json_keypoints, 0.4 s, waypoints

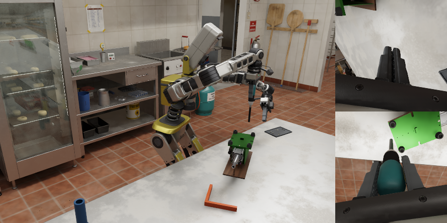R 435 -71 336, 0 -1 -100, -1 -100 1, 35. L 470 146 126, 14 -72 -68, 13 69 -71, 2. Base. Camera 799 -1554 798, -47 81 -35, 86 51 -1
{"right": {"points": [435.6, -70.5, 456.5, 435.6, -43.9, 336.3, 434.9, -98.5, 336.7]}, "left": {"points": [453.8, 232.3, 208.0, 471.8, 153.6, 118.5, 469.0, 138.3, 134.1]}, "base": [0.0, 0.0, 0.000]}

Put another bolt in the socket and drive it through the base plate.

{"right": {"points": [432.4, 8.4, 465.7, 432.8, 30.6, 345.7, 432.3, -14.4, 345.8]}, "left": {"points": [425.5, 200.6, 203.5, 452.8, 98.7, 145.0, 436.7, 89.1, 158.9]}}
